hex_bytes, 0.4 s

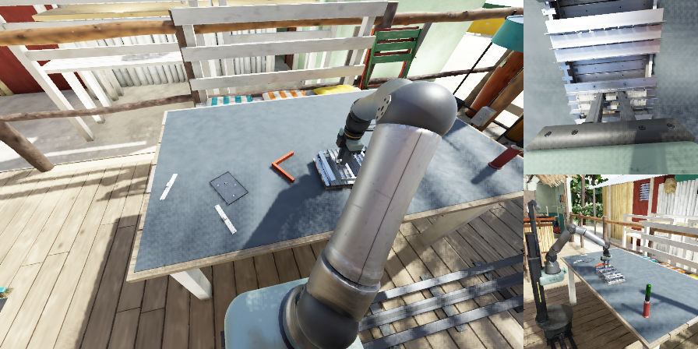R 331 553 584, 0 100 0, 11 0 -99, 25. Base. Camera 629, 0 74 67, 100 0 0

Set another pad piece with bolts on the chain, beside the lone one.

8007FF7B4800800800B5B800800800
